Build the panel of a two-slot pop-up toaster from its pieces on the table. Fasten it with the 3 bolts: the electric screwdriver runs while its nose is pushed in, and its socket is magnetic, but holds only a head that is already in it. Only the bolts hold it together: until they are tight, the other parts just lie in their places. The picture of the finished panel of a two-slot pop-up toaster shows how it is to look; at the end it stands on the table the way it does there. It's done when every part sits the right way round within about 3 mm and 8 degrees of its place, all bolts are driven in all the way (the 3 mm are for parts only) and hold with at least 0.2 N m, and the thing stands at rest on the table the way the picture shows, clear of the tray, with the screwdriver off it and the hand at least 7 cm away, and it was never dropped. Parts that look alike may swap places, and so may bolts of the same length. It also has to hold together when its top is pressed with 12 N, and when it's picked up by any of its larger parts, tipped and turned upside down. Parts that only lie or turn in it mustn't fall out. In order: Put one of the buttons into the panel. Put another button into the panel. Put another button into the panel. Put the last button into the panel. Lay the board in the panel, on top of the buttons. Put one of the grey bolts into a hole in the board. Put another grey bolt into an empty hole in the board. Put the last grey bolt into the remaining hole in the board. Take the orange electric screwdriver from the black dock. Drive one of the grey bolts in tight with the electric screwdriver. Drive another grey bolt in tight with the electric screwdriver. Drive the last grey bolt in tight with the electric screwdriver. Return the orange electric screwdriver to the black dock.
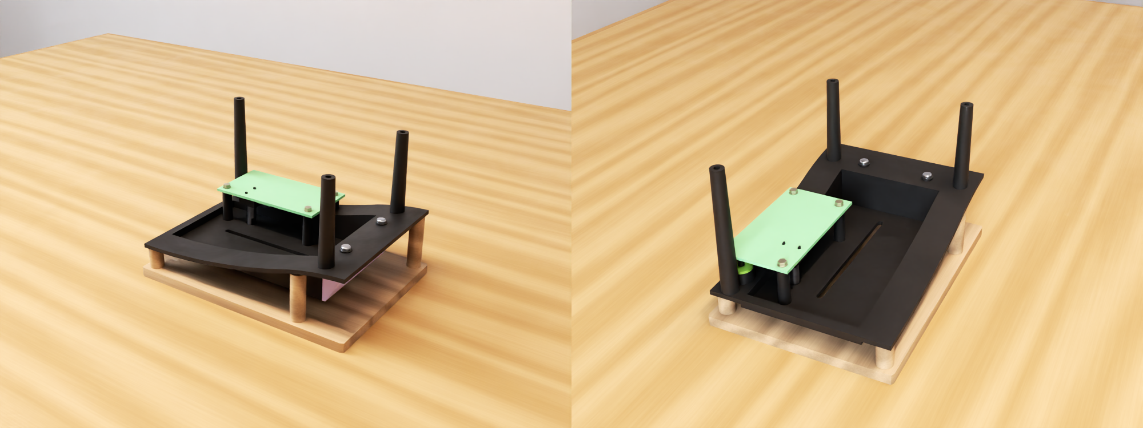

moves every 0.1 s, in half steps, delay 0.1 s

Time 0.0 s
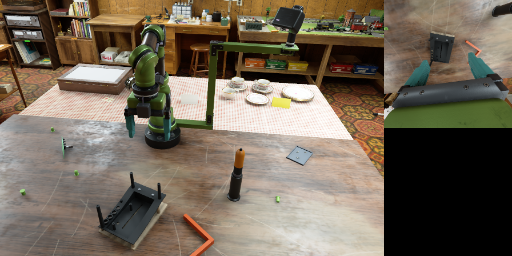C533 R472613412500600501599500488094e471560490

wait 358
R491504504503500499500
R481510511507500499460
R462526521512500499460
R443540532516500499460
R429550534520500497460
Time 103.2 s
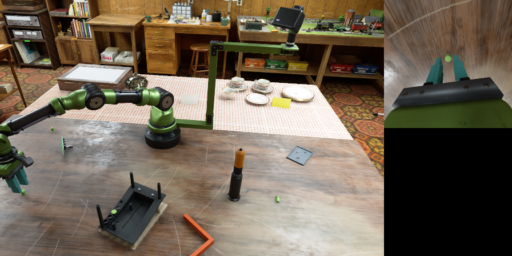C533 R351679425501600500487500401028e415608467

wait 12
R502502501
R502506501
R500508500
R497510501
R497510501
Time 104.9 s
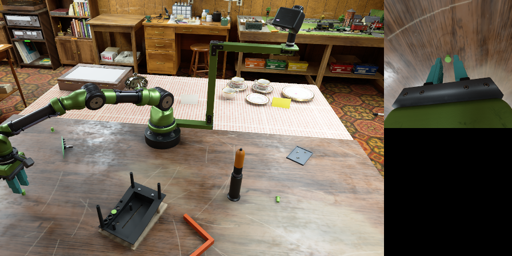C533 R352680425501600500487500401028e416608467

R499510502
R502510501
R500510500
R501508498
hold
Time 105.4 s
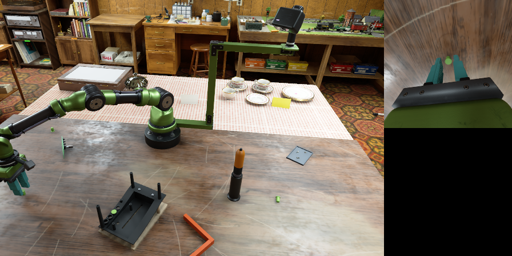C533 R351683425501600500487500401028e415610466

hold
R500500500502500501497
R500500500502500501496
R500500500500500500508
R500500500500500500497
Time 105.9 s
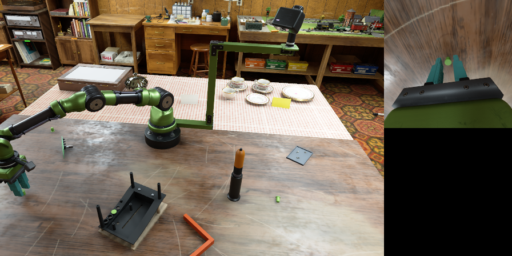C533 R351684425501600500487501401024e415610466

hold
hold
R500500500500500500497
hold
R500500500500500500497
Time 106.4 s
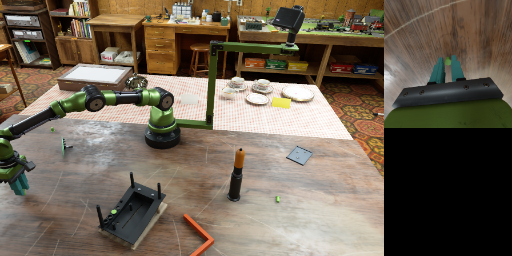C533 R351684425501600500487501401019e415610466

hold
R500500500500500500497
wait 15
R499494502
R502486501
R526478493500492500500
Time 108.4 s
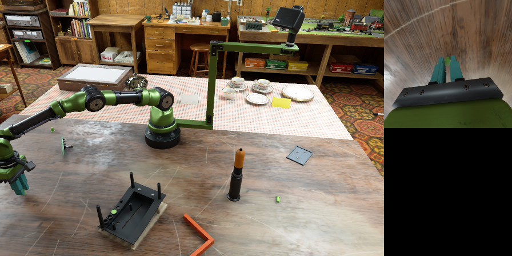C533 R351683425501600500487501401016e415610466

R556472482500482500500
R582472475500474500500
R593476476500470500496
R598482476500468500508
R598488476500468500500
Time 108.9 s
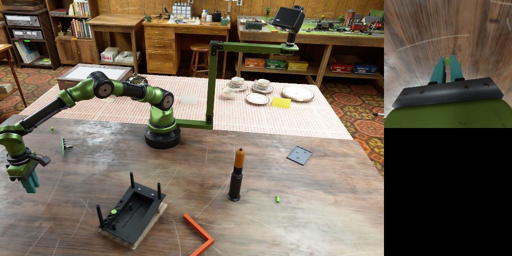C533 R367677421500600500505500400016e426594465

R598490476501468498500
R598490476501466498500
R599488474501468498500
R598490471501468498500
R599490472500468500500
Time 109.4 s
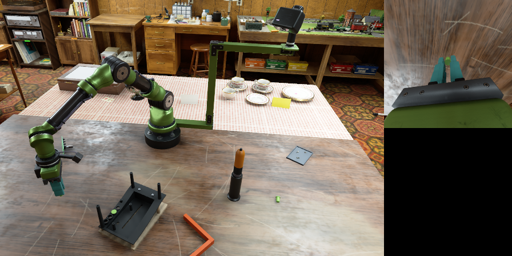C533 R394674415500600500534500406016e441581466

R602488476500468500500
R601488477501468498500
R599490476501466498500
R599492474500466500500
R597494473500468500500
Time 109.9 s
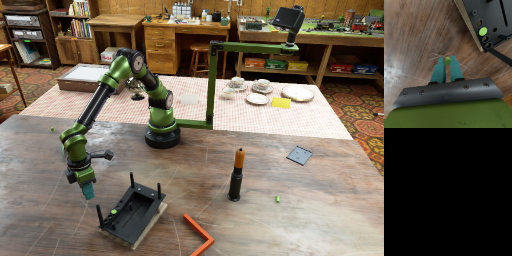C533 R418671409500600500559500419016e452575468

R590498474501470498500
R581502474499474497500
R551508483498484499500
R521514495500492500500
R502512501
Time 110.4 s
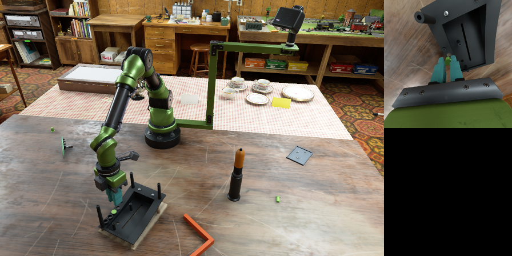C533 R442671402501600500579500439016e460574467

hold
hold
R500500500
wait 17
R500502500
R498504499
R500506500
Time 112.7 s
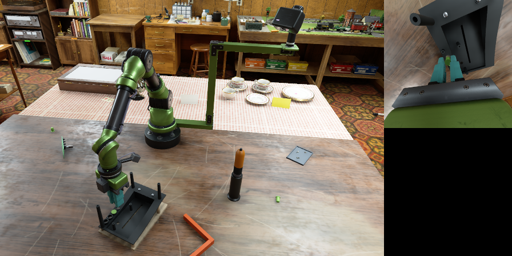C533 R443673403501600501579500439016e460574466

R500508500
R502510501
R500510500
R500510500
R498510499
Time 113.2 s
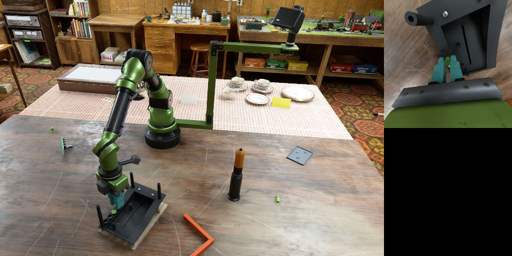C533 R442675403501600501580500439016e460575465

R500508500
R500508500
R500508500
R500506500500500500515
R500502500500500500505
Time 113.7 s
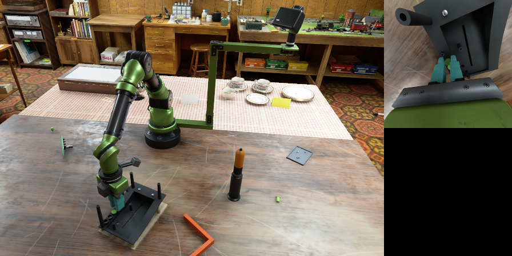C533 R442677402501600501579500439016e459576464

hold
hold
R500500500500500500497
hold
hold
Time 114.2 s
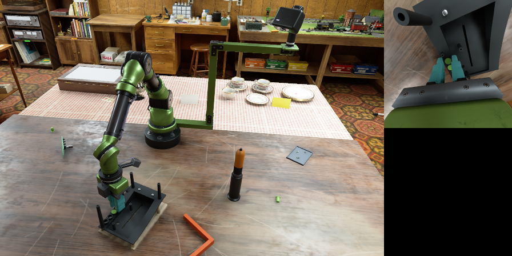C533 R442677402501600501579500439021e459576464

R500500500500500500497
hold
hold
R500500500499500502496
hold
R500500500500500500500
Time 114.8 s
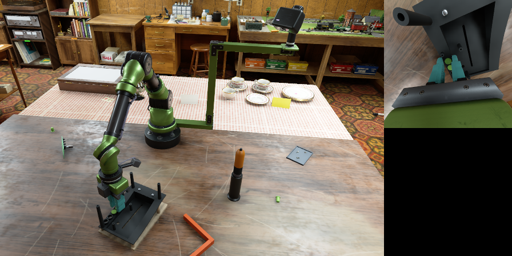C533 R442677402500600500579500439021e459576464

hold
hold
R500500500500500500503
hold
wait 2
R500500500500500500497
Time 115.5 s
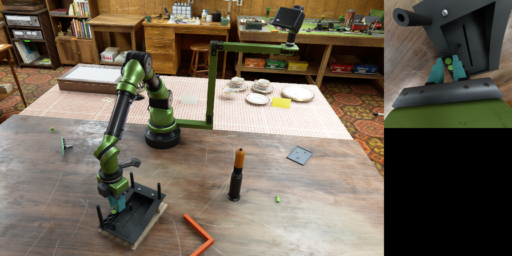C533 R442677402500600500579500439024e459576464

hold
hold
R500500500500500500496
R500500500500500500508
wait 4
R500500500500500500503
R500500500500500500503
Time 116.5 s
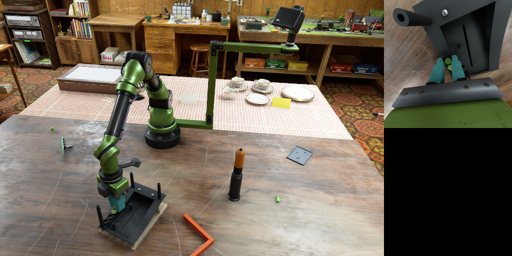C533 R442677402500600500579500439023e459576464

R500500500500500500497
hold
hold
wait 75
R500498500
R499492502
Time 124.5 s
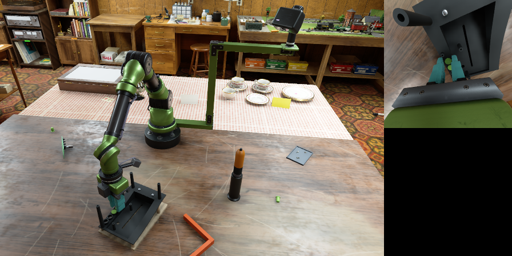C533 R442677402500600500579500439020e459576464

R496484504
R482478522499510502500
R462474544496522504500
R448478563492530507500
R441484573491534509508
